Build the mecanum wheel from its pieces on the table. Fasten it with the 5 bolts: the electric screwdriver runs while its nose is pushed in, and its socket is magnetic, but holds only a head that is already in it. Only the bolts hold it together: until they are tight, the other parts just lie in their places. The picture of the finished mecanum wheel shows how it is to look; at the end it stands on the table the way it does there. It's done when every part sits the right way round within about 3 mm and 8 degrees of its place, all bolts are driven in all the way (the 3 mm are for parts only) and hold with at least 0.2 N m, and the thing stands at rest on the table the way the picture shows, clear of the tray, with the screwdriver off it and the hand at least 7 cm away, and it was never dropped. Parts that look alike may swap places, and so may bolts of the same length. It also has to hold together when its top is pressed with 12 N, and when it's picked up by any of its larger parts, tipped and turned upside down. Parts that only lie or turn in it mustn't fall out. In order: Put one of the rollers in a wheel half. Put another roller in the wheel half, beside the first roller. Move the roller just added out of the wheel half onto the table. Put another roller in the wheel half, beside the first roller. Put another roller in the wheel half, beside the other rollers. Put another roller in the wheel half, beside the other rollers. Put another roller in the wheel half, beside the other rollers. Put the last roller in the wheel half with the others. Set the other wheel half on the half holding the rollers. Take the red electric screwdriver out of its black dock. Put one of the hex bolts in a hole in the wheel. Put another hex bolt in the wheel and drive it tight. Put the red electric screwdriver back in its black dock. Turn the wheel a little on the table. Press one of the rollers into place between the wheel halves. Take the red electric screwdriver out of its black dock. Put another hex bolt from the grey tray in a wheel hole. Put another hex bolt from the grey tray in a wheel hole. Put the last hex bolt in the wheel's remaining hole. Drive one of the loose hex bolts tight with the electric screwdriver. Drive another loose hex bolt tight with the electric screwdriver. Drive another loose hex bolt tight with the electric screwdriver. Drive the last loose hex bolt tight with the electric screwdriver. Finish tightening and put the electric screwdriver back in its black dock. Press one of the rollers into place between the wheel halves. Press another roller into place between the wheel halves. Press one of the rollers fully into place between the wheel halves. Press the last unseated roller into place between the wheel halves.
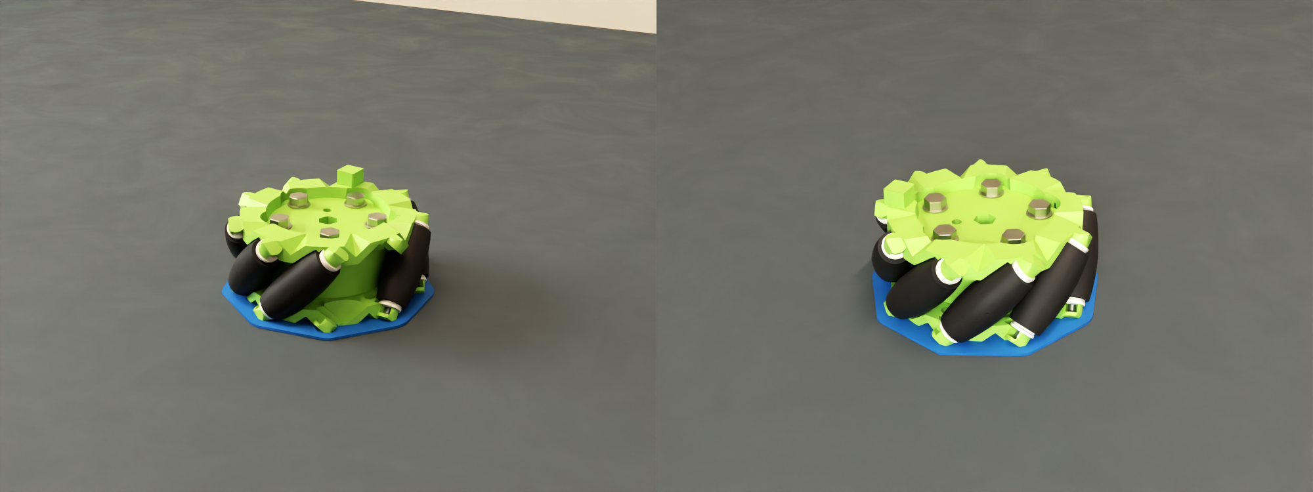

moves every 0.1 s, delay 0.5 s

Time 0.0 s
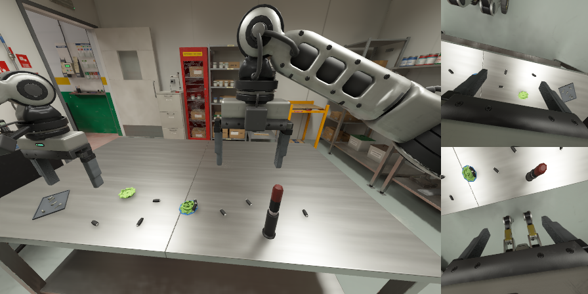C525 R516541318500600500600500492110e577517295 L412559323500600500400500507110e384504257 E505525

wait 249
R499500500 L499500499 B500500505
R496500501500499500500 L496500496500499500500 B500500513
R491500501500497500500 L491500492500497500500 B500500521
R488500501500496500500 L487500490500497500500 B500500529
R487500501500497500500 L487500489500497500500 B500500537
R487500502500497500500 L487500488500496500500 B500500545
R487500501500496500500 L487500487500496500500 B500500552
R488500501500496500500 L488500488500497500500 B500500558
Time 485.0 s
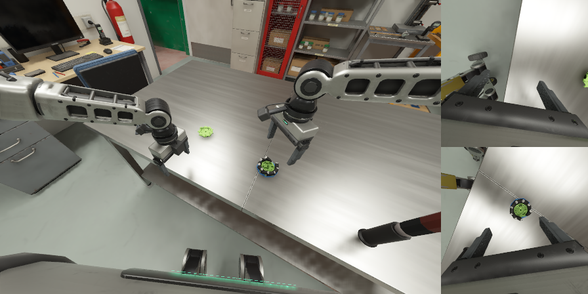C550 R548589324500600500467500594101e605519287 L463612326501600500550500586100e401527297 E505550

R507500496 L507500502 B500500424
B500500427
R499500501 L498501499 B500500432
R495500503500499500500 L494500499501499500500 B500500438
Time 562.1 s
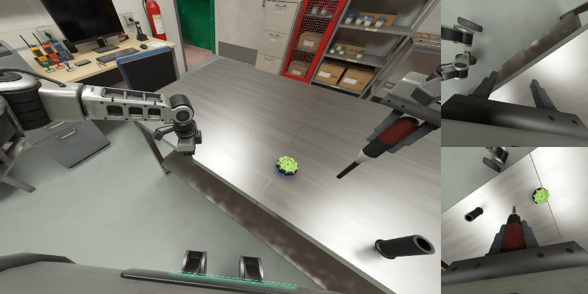C550 R588560305500600500439500579030e629522248 L474614335500600501493499600070e412535305 E505550

B500500583
B500500582
R501499498 L502500500 B500500579
R503499497 L504500500500501500500 B500500576
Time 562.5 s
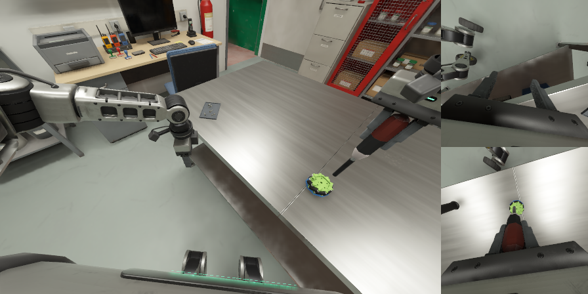C550 R586560307500600499437501577030e629521251 L471614334500600500491500600070e410535304 E505550

R504498495501501500500 L505500501500502500500 B500500571
R505499494501502500500 L506500502500502500500 B500500567
R506499494500502500500 L508499502500502500500 B500500562
R506499494499502500500 L509499502500502500500 B500500556
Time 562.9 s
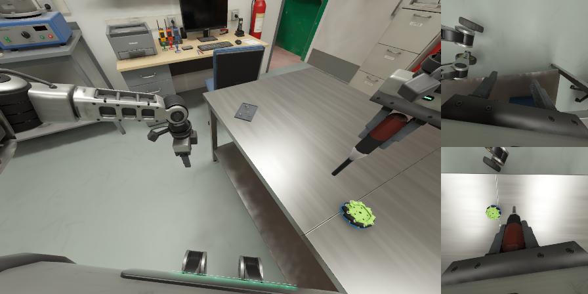C550 R586561307500600499437501578030e628521251 L471614334500600500490500600070e410535303 E505550

R507499492500503500500 L510500502500502500500 B500500549
R508499491500503500500 L510501502500503500500 B500500543
R508499490500503500500 L511500502500503500500e511497505 B500500536
R508499490500503501500 L512500502500503500500 B500500529
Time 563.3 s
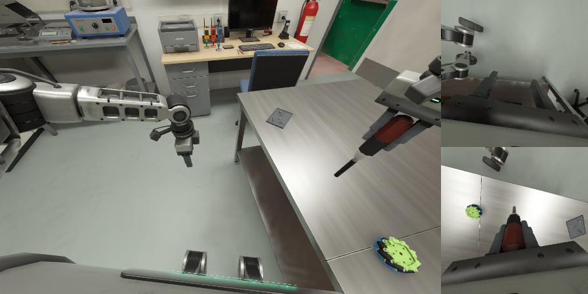C550 R587560305501600500438500578030e629521249 L473614334500600500492500600070e411535304 E505550

R509500489500503500500 L513499502501503500500 B500500521
R509500489500503500500 L514500502500504500500 B500500513
R509499489500504500500 L515500503500504500500 B501500505
R509498489500504500500 L514500502500503500500 B509500501
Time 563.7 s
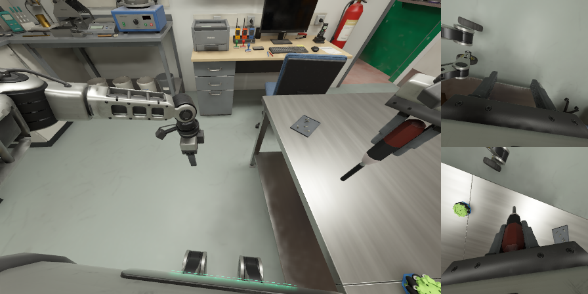C550 R591560302501600500441501581030e630522245 L477614335501600500496500600070e415536306 E505550

R507499491500503500500 L511500501500502500500 B523500500
R504500496 L506501502500502500500 B539500500
R502500500 L503502502 B550500500
B555500500
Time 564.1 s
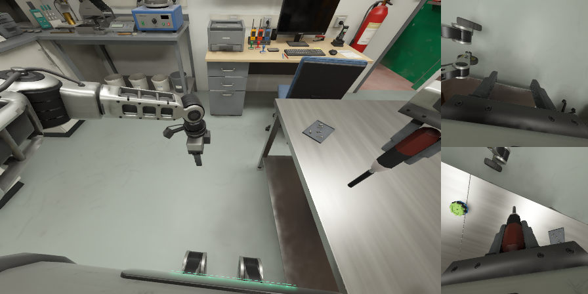C550 R595561297500600500445500584030e632525237 L483615337500600500502500600070e422536309 E505550

B553500500
R500499500 B545500500
B532500500
B516500500
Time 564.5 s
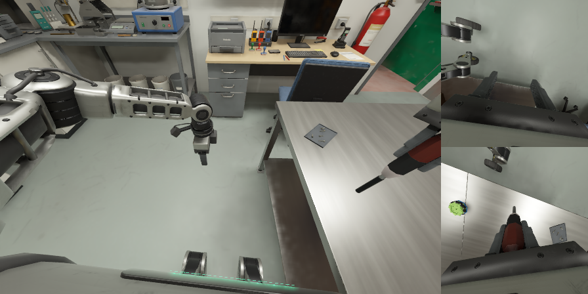C549 R597561294500600500448500586030e632525234 L487615337500600500505500600070e424537310 E505550

B503500498
R501498496501501500500 L502498499 B498500493
R503499494500502500500 L505499500500501500500 B499500487
R505499493500502500500 L509500502500502500500 B501500480
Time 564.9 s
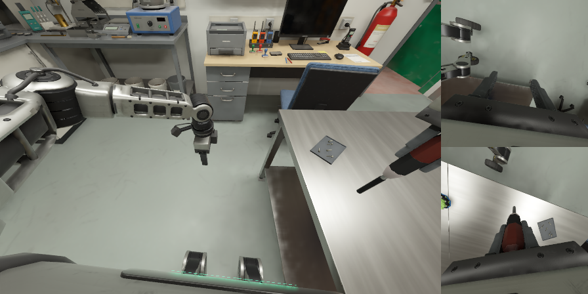C550 R597561294500600500448500586030e632525233 L487615337500600500505500600070e424537309 E505550

R507499491500503500500 L511501502500503500500 B502500474
R507499489500503500500 L512500500500503500500 B502500468
R507499489500503500500 L512499500500503500500 B502500462
R506499490500503500500 L511500501500503500500 B502500456
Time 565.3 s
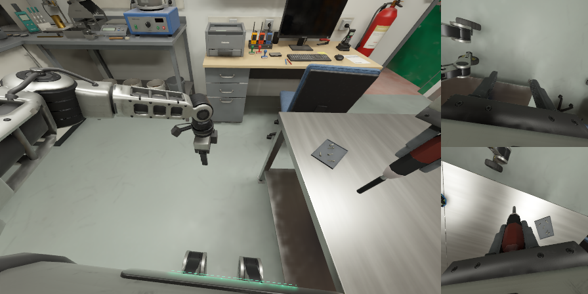C550 R598561294500600500449500586030e632526233 L488615337501600500505500600070e425537310 E505550

R506499491500503500500 L511500500500503500500 B503500450
R506499491499502500500e499507491 L511500500500503500500 B503500445
R505499491499502500500 L510500500e510498502 B503500441
R505499491500502500500e499505491 L509500501501502500500 B503500437
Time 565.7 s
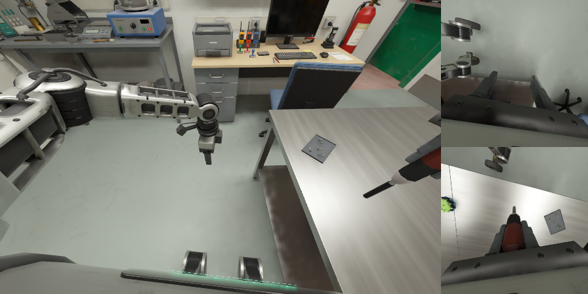C550 R600561290500600500452500588030e632527228 L492615338500600500509500600070e429537311 E505550

R505499492500502500500 L509499501501502500500 B503500432
R505500492500502500500 L508500499500502500500 B503500428
R504499493500502500500 L508498500500502500500 B503500425
R503499493500502500500 L507500499500502500500 B503500422
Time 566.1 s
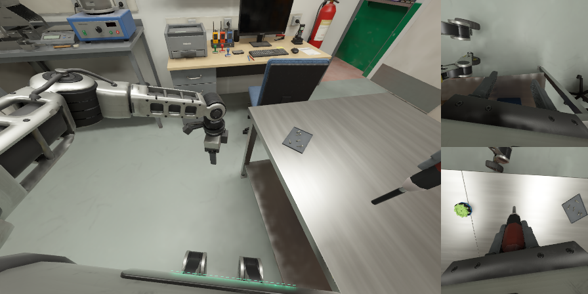C550 R603561286500600500456500590030e632528224 L497614338500600499514500599070e433538312 E505550

R503499494500502500500 L506501500500502500500 B504500419
R503499495 L506500500 B504499417
R502499496500501500500 L505500500500501500500 B504499416
R502499497 L503500499 B504500415
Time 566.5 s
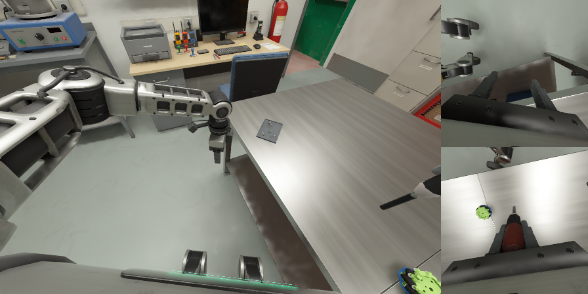C550 R605560282500600500459500591030e631529220 L500614338500600500516500599070e436537312 E505550

R501499497 L502500499 B504500414
L501500500 B504500413
L501500500501501500500 B504500414
B504500415
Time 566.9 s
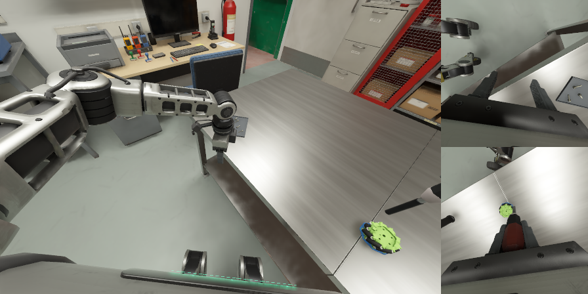C550 R606560280500600500461500592030e631530217 L503614338500600500519500598070e439538312 E505550

R499499501 L499500500500500500500 B503499416
L498500500 B503499418
R499499502 L497499500500499500500 B504500421
R497499504 L495500500 B504500423
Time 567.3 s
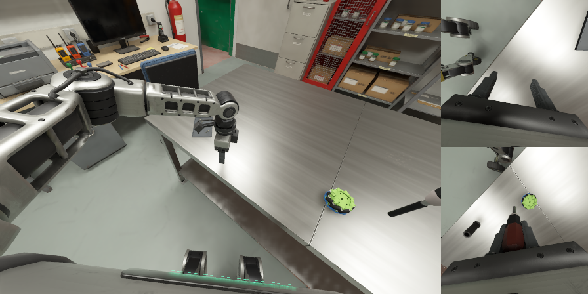C550 R607560279500600500461500592030e630530215 L504614338500600500519500598070e440538313 E505550

R496499505500499500500 L494500501500499500500 B503500426
R498499504500498500500 L495500500500498500500 B503500430
R498499505500498500500 L495499500 B503500434
R496499507 L493500500500498499500 B503500438
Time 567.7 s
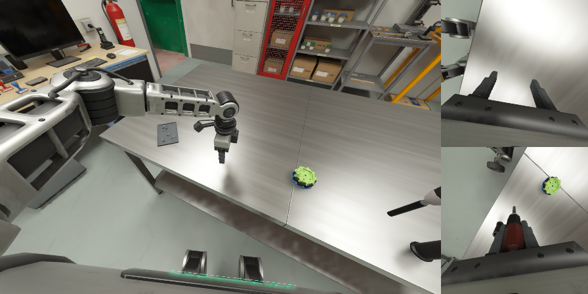C550 R607560279500600500461500592030e630530216 L504614338500600500520500598070e440538313 E505550

R496499507500498500500 L492500500 B503500443
R496499507500498500500 L492500500500498500500e493496499 B502499448
R495499508500498500500 L491500500500498500500 B502499453
R495499508500498500500 L491500500500498500500 B502500459
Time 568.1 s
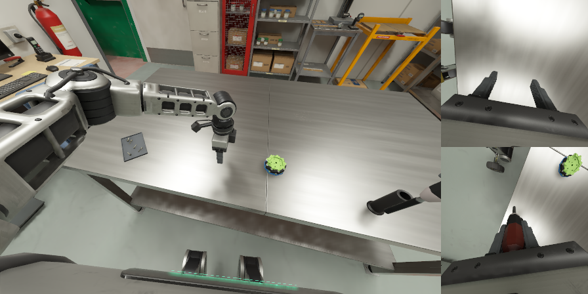C550 R606560281500600500460500592030e631530218 L502614338500600500518500598070e438538313 E505550

R494499509500497500500 L489500500500497500500 B502500465
R493499510500497500500 L488500500500497500500 B501500471
R494499509500497500500 L489500500500497500500 B501500476
R494499509500497500500 L490500499500498500500 B501500483
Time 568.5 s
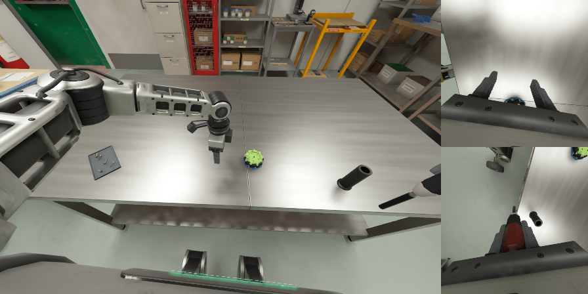C550 R604560284500600500458500591030e631529221 L499614338500600500515500599070e435537312 E505550

R493499510500497500500 L488500499500497500500 B500500490
R492499510500497500500 L487500499500497500500 B500500496
R492499509 L489500499500497500500
R495499507500498500500 L492500499500498500500
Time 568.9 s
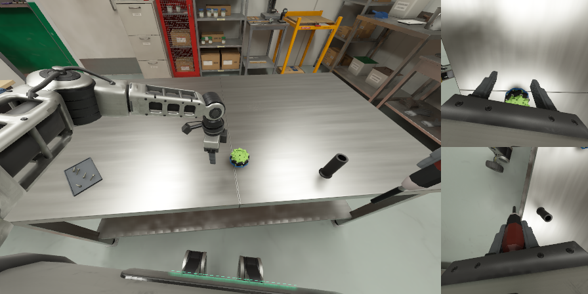C550 R602561287500600500454500589030e632527225 L495614338500600500512500599070e431537311 E505550

R497499505 L495500499
hold
L499500500
R500499500
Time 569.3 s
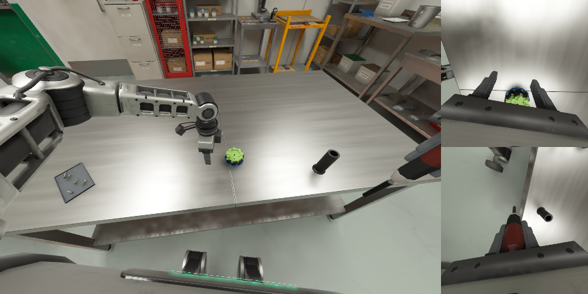C550 R599561292500600500450500587030e632526231 L490614337500600500507500600070e427537310 E505550

hold
hold
hold
hold
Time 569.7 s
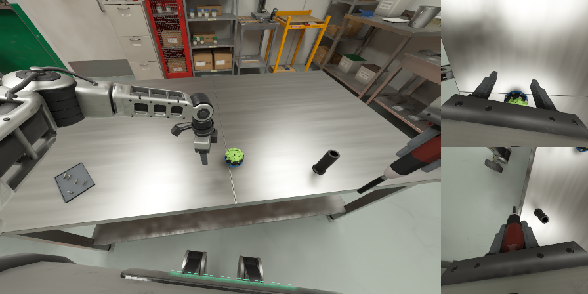C550 R597561294500600500449500586030e632526234 L487614337500600500506500600070e425537310 E505550

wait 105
L499500500500500500503
L495500499
L489500498500500500497
L478499496
L468499494
L460500494500500500497
L455500493
L454500492500500500497e464493479
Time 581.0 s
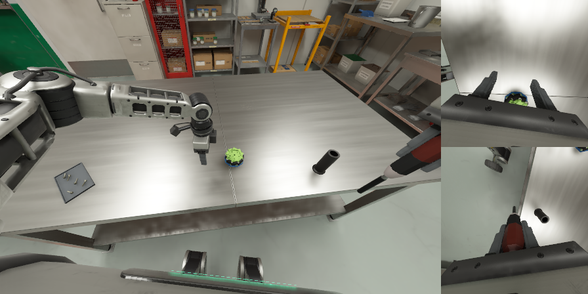C550 R597561294500600500449500586030e632526234 L486615337500600500506500600070e424537309 E505550

L454500491
L454499491500500500497
L453499491
L453499491499500500497
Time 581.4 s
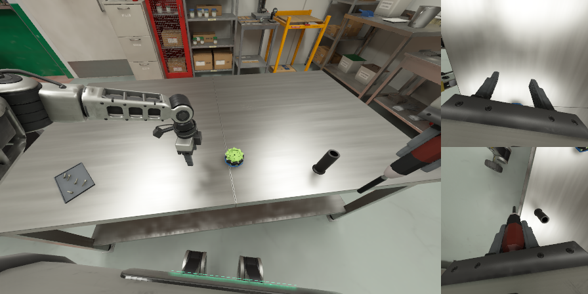C550 R597561294500600500449500586030e632526234 L469614334500600500506500600064e408535303 E505550

L453499491
L454498490500500501497
L454498490
L453499491500500500497
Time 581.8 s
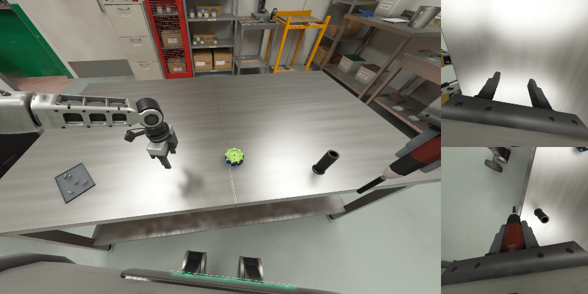C550 R597561294500600500449500586030e632526233 L452615331500600500506500600058e397534294 E505550

L453499492
L453499492500500500497
L452499493
L452500493500500501497
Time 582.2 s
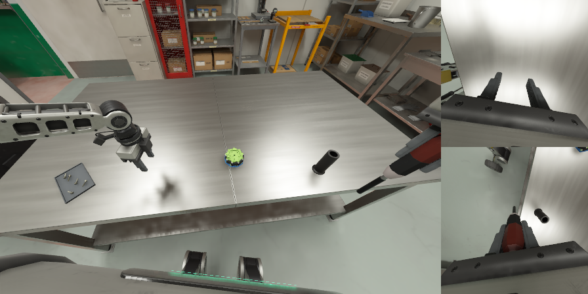C550 R597561294500600500449500586030e632526233 L432614326500600500506500600052e385533281 E505550

L453500493
L455499491500500500497
L455498491
L454498491500500500497
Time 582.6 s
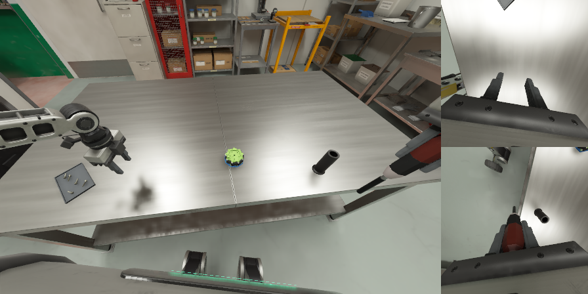C550 R597561294500600500449500586030e632526233 L411613323501600500506500600046e377532266 E505550

L455498491
L459499492500499501497
L465499494
L475500496500500500497
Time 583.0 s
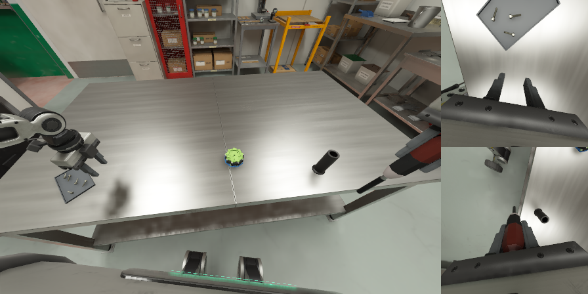C550 R597561294500600500449500586030e632526233 L391613319501600500506500600040e374531256 E505550

L484500497
L492500499500500500497
hold
L500500500500500501497
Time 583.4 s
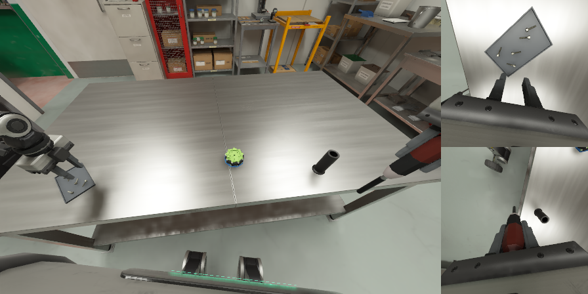C550 R597561294500600500449500586030e632526233 L373612316500600500505500600034e373530249 E505550

hold
L500500500500500500497
L500500500
L500500500500500500497
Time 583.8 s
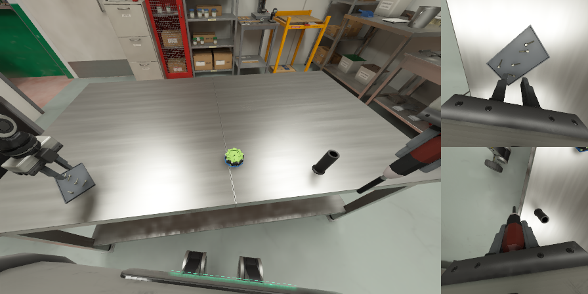C550 R597561294500600500449500586030e632526233 L367612315501600500506500600028e373530248 E505550

hold
hold
hold
hold
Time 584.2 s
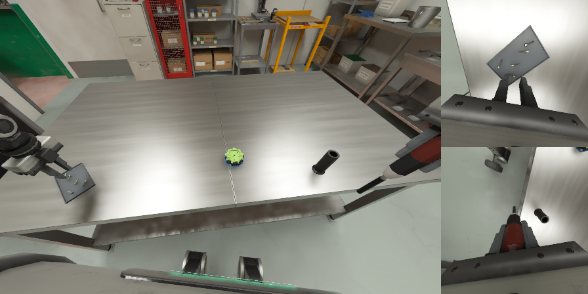C550 R597561294500600500449500586030e632526233 L367612315500600500506500600022e373530248 E505550

hold
L500500500500500500503
hold
L500500500500500500497
hold
L500500500500500500497
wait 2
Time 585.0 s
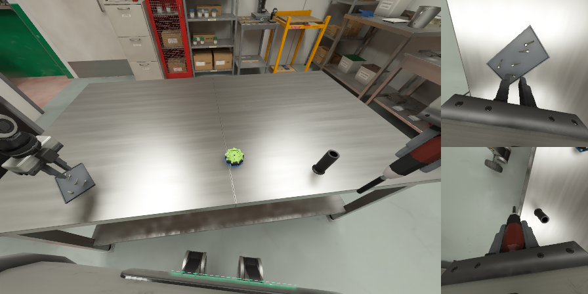C550 R597561294500600500449500586030e632526233 L367612315500600500506500600023e373530248 E505550

hold
hold
hold
hold
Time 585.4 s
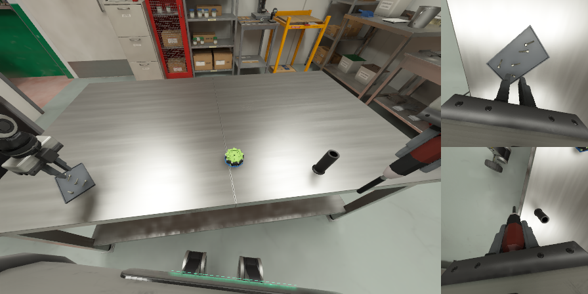C550 R597561294500600500449500586030e632526233 L367612315500600500506500600018e373530248 E505550

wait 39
L500500500500499500500
L499501500500496500500
L499503499500491500500
L499504498500483500500
L499505498500475500500
L499506498500468500500
L499508498500465499500
L499509498500463499500
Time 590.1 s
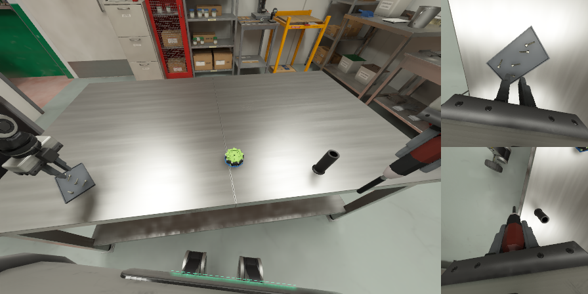C550 R597561294500600500449500586030e632526233 L367612315500600500501500600018e373530248 E505550

L498508498500463500500
L499508498500463500500
L499509499500463500500
L499509498500463500500
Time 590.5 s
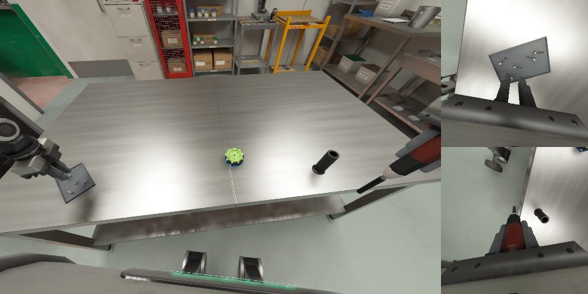C550 R597561294500600500449500586030e632526233 L367615314500600500463500593018e373530248 E505550

L499508498500463500500
L499508498500462500500
L499509498500463500500
L499510498500466500500
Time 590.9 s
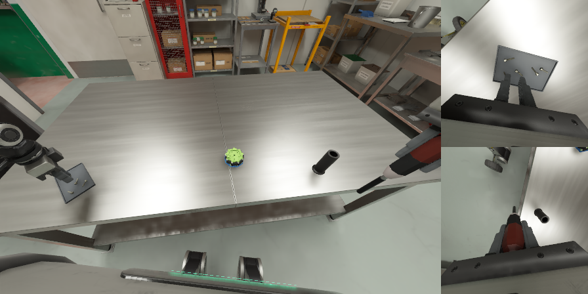C550 R597561294500600500449500586030e632526233 L366619313500600500420500559018e373530249 E505550

L499510498500470500500
L499510498500478500500
L499509499500485500500
L500508499
